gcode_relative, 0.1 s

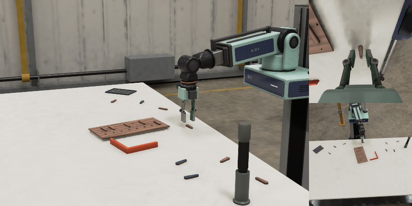R 530 86 39, 0 -1 -100, -100 -8 0, 30. Base. Camera 1271 1816 601, -31 -91 -26, -95 33 -1

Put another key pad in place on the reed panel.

G4 P0
